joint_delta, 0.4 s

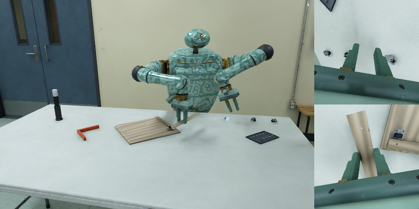R joints 109 30 -97 87 -117 102 68, 583 -147 95, 0 2 -100, -69 -72 -1, 30. L joints 132 28 -123 129 -122 100 30, 433 188 98, 17 37 -91, -52 -75 -40, 32. Torso joints 193. Base. Camera 1797 -310 578, -95 2 -30, 3 100 -2

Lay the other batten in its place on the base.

R483677526600476526754495 L509781468481591499476500 B500500500
